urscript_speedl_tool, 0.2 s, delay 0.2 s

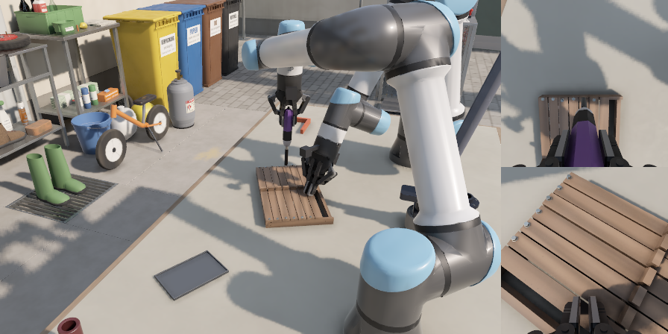R 169 641 1080, -35 90 -27, -61 0 79, 9. L 111 498 1263, -1 100 2, 100 1 7, 28. Camera 1454, -1 47 88, 100 2 0

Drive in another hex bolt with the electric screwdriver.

speedl(in_tool([0.000, 0.000, 0.000, 0.00, 0.00, 0.00]), a=5) # right
rq_move(227) # right
speedl(in_tool([0.000, 0.000, 0.000, 0.00, 0.00, 0.00]), a=5) # left
rq_move(200) # left
